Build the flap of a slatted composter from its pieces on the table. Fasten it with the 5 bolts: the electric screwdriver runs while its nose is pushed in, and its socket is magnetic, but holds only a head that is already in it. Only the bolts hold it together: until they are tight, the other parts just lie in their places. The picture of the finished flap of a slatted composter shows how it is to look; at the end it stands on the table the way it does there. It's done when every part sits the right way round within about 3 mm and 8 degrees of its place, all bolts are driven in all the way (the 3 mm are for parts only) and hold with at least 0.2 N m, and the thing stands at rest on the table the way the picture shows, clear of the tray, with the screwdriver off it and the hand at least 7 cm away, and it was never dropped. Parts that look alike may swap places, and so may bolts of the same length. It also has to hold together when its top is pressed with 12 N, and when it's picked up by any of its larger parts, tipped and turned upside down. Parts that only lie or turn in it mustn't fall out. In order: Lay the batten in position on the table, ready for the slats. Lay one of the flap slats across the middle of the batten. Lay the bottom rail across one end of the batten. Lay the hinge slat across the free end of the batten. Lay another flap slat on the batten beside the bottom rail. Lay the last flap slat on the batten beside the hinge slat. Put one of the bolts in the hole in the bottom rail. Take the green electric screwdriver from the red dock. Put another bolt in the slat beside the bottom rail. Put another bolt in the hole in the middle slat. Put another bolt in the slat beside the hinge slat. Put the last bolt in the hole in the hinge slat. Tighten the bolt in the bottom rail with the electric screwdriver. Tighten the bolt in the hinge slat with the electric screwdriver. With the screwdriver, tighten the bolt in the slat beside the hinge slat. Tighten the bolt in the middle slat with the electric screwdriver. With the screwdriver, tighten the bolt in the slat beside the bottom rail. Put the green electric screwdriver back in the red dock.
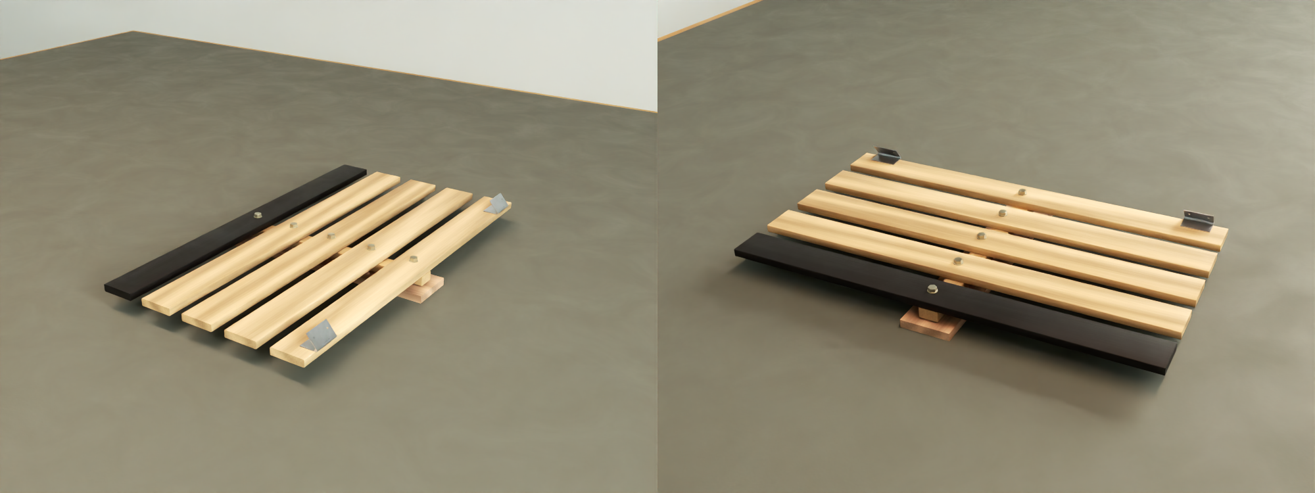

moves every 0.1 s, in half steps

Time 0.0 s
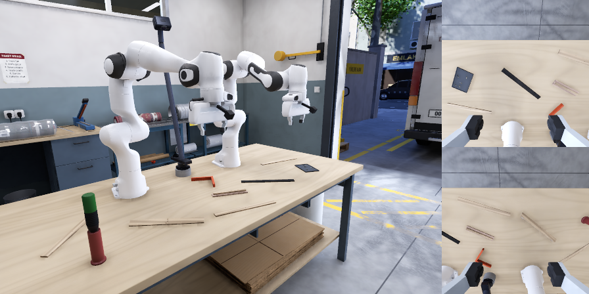C514 R492548495500600500424499435080e394479564 L597554585500600500424500435080e525479678

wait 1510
R500502500500500500460
R503510511500498500460
R505520522500496500460
R512538541500486500460
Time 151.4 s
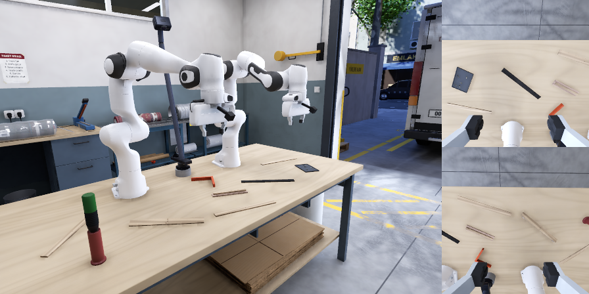C514 R492550498500600500425499434062e394479564 L597554585500600500424500435080e525479678

R516556554500478500472
R516570569500470500500
R513574574500466500500
R513576578500464500500
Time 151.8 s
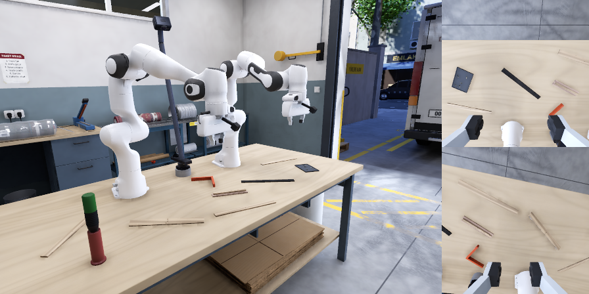C514 R495563510499600500439499421034e394479567 L597554585500600500424500435080e525479678

R514578579500464500500
R515578578498466499500
R515578575499466497500
R516578573501464498500
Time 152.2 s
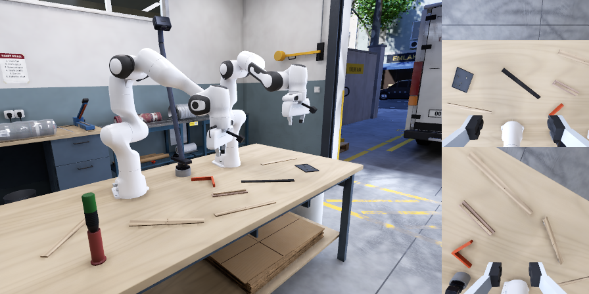C514 R498579527500600499461499408034e397480568 L597554585500600500424500435080e525479678

R517578574500464500500
R521576579500466500500
R524570583500466500500
R522570582500466500500
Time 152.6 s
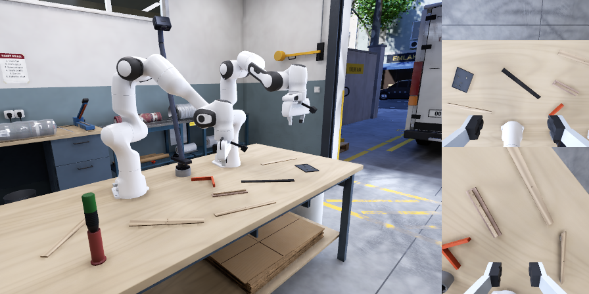C514 R503595543499600499486499401034e404482566 L597554585500600500424500435080e525479678

R522574582501464498500
R524582579501464498500
R526584572501466498500
R520584562500472500500
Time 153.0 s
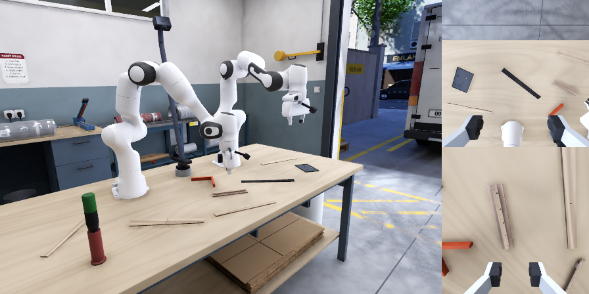C514 R508611559499600500512500401034e416488564 L597554585500600500424500435080e525479678

R512580550500478500500
R506566532501486498500
R503548514
R502524501
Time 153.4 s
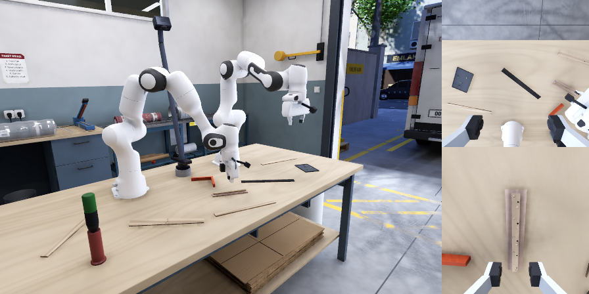C514 R509625566500600500523500403034e425494563 L597554585500600500424500435080e525479678

hold
hold
hold
R501500498
hold
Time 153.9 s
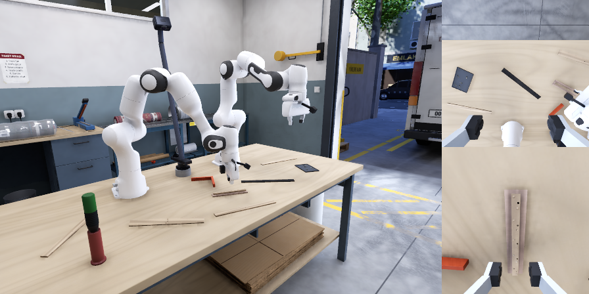C514 R509626566500600500523500403034e426495562 L597554585500600500424500435080e525479678

hold
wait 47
R500500500500500500496
R500510500
R498524499
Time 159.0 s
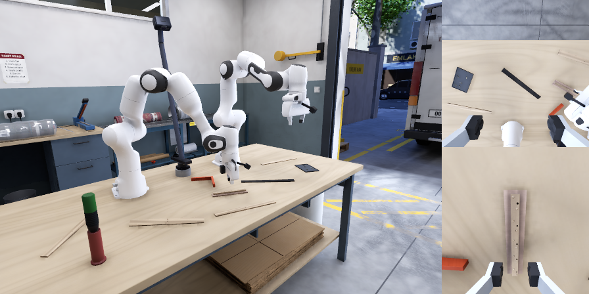C514 R510626566500600500523500403030e426495562 L597554585500600500424500435080e525479678

R496544500
R496556500
R494556501
R496542500
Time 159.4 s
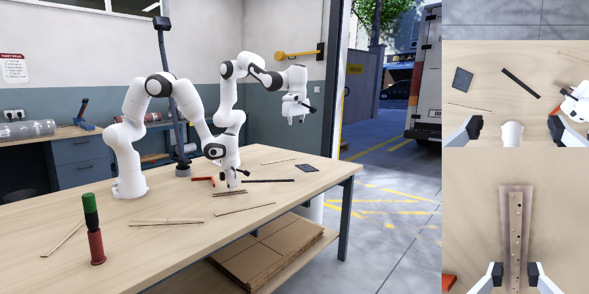C514 R509637566499600500523500403030e432500561 L597554585500600500424500435080e525479678

R497524501
R499512502
hold
R501502498498502499500
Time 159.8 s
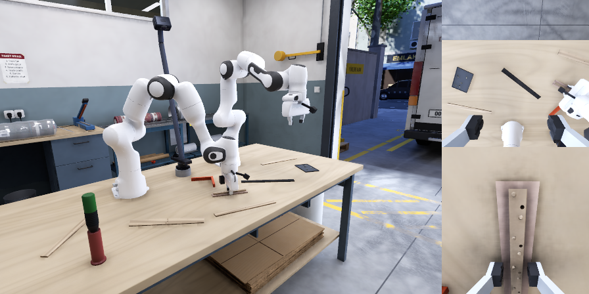C514 R508640566500600500523500403030e434502561 L597554585500600500424500435080e525479678

R501500498498502499470
R500500500500500500500
hold
hold
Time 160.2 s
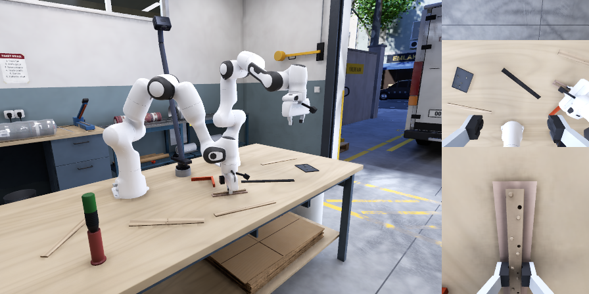C514 R508640566500600500522500403014e434502561 L597554585500600500424500435080e525479678

hold
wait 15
R500492500
R500480500
R501468498500508500500
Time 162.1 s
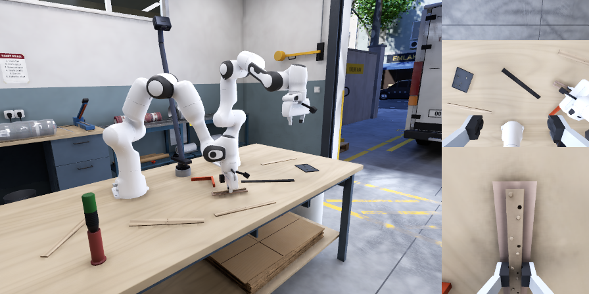C514 R508638566500600500522500402014e433501561 L597554585500600500424500435080e525479678

R499464497500528500500
R500466496500546500500
R502472497499558502500
R504478490499562502500
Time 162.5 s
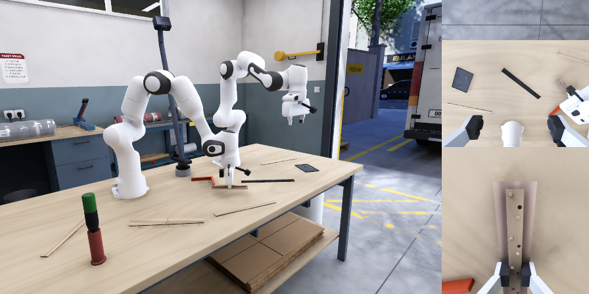C514 R509631565500600500487500401014e429497564 L597554585500600500424500435080e525479678

R502480485500564500500
R501488479500564500500
R499500478500564500500
R500512481500562500500
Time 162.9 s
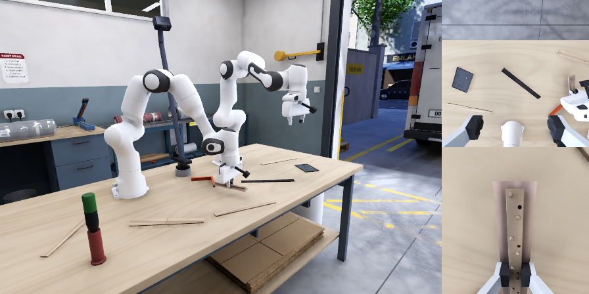C514 R509630561500600500443500418014e428496566 L597554585500600500424500435080e525479678

R500520486500564500500
R500528493500556500500
R498534496500540500500
R498536496500522500500
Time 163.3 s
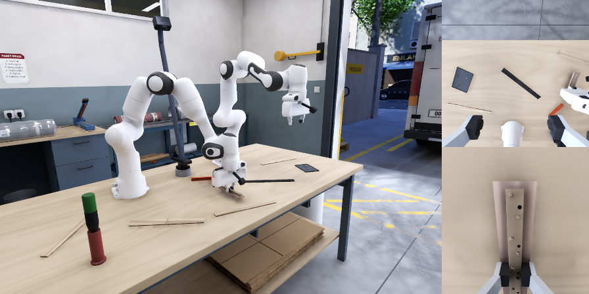C514 R508636560500600500418500443014e432499568 L597554585500600500424500435080e525479678

R498530499498510499500
R500520500
R502512501
R501506498
